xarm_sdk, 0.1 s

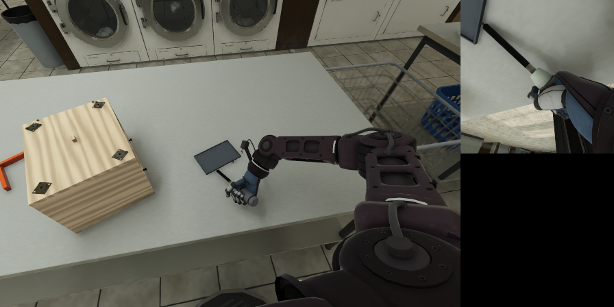R 391 -153 56, -11 98 -14, -22 -16 -96, 0, tips 30 53 86, 17 30 59, 4 29 59, -8 26 55, -18 25 53. Base. Head -26 51. Camera 119 -36 642, 56 -27 -78, -44 -90 0
arm.set_servo_cartesian([390.8, -152.6, 55.9, -98.1, 13.3, 4.5])
arm.set_gripper_position(0)
arm.move_thumb(29.7, 53.2, 86.1)
arm.move_index(16.9, 30.0, 58.9)
arm.move_middle(4.5, 28.7, 58.7)
arm.move_ring(-7.5, 25.5, 55.0)
arm.move_little(-17.8, 24.8, 53.3)
base.move(0.0, 0.0, 0.0)
head.move(-25.8, 51.4)

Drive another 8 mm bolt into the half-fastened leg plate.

arm.set_servo_cartesian([390.1, -152.5, 56.8, -98.3, 13.2, 4.4])
arm.move_thumb(28.4, 55.6, 85.2)
arm.move_index(18.3, 39.0, 45.9)
arm.move_middle(4.2, 37.7, 49.8)
arm.move_ring(-8.8, 35.4, 45.9)
arm.move_little(-18.2, 33.3, 39.8)
base.move(0.0, 0.1, 0.0)
head.move(-25.7, 51.4)
